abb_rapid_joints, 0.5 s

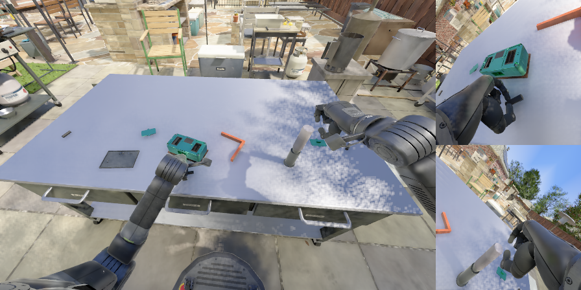R joints 35 55 -18 129 36 -70 31, 507 -263 257, 47 1 -89, 86 21 46, 7, tips 18 31 106, 18 64 108, 7 44 74, -10 40 66, -21 39 60. L joints 13 13 -22 118 -9 -95 41, 440 183 18, 0 0 -100, -94 -34 0, 1, tips 18 -34 107, 20 -55 108, 6 -45 63, -10 -42 56, -22 -42 51. Torso joints 266. Base. Head 6 45. Camera 103 7 593, 66 7 -75, 10 -99 -1
T_ROB_R: MoveAbsJ [35.4,54.7,-18.5,128.8,35.6,-69.9,31.3], vmax, fine, tool0;
T_ROB_R: g_MoveTo 7.5;
T_ROB_R: Set_thumb [17.6,31.1,106.4];
T_ROB_R: Set_index [18.3,63.6,108.1];
T_ROB_R: Set_middle [6.6,43.6,73.8];
T_ROB_R: Set_ring [-10.0,40.2,66.1];
T_ROB_R: Set_little [-21.5,39.5,59.6];
T_ROB_L: MoveAbsJ [13.4,13.4,-21.7,118.5,-8.5,-94.8,40.9], vmax, fine, tool0;
T_ROB_L: g_MoveTo 1.4;
T_ROB_L: Set_thumb [17.8,-33.9,106.6];
T_ROB_L: Set_index [20.1,-55.4,108.4];
T_ROB_L: Set_middle [6.4,-45.1,62.6];
T_ROB_L: Set_ring [-10.0,-42.2,56.2];
T_ROB_L: Set_little [-21.6,-41.8,51.1];
Set_torso [265.8];
Set_base [0.0,0.0,0.0];
Set_head [5.7,44.8];

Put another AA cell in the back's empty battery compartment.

T_ROB_R: g_MoveTo 7.8;
T_ROB_R: Set_thumb [18.0,31.0,106.4];
T_ROB_R: Set_index [19.0,63.2,107.8];
T_ROB_R: Set_middle [6.6,43.7,73.6];
T_ROB_R: Set_ring [-9.9,39.9,65.5];
T_ROB_R: Set_little [-21.3,39.5,59.7];
T_ROB_L: MoveAbsJ [25.7,16.2,-19.1,123.4,7.0,-104.3,26.2], vmax, fine, tool0;
T_ROB_L: g_MoveTo 0.0;
T_ROB_L: Set_thumb [18.2,-43.3,101.6];
T_ROB_L: Set_index [19.9,-46.1,102.8];
T_ROB_L: Set_middle [6.4,-45.1,62.5];
T_ROB_L: Set_ring [-10.1,-42.7,55.7];
T_ROB_L: Set_little [-21.1,-41.6,51.3];
Set_base [0.1,0.1,0.0];
